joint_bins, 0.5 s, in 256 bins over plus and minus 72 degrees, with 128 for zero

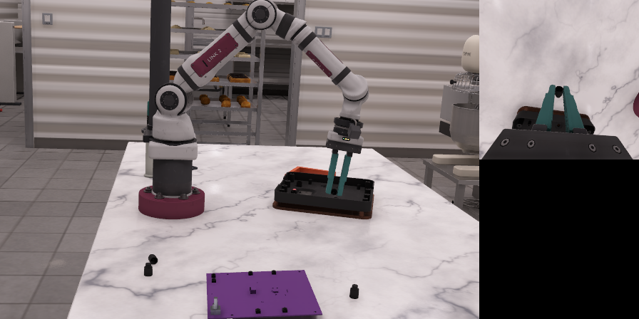R joints 17 39 93 -24 64 -111, 389 -140 101, -14 -5 -99, -98 17 12, 15. Camera -8 -1574 498, 11 97 -22, 99 -10 5

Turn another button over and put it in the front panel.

96 136 125 89 147 173 30
